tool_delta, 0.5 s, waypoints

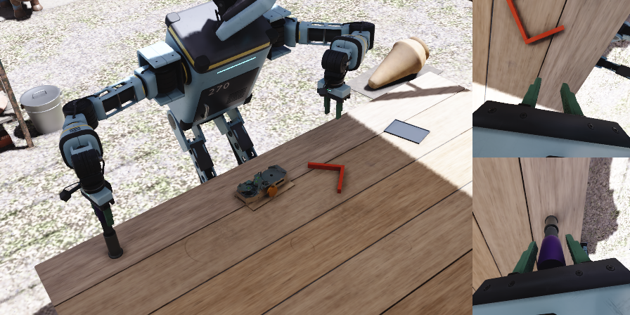R -493 1124 1181, 1 100 0, -70 0 72, 56. L 256 1106 1627, 0 100 0, -69 0 72, 39. Base. Camera 1288, -5 62 78, 100 8 0

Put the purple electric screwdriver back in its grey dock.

R499499433499501500511 L500500500501501500500 B500500500
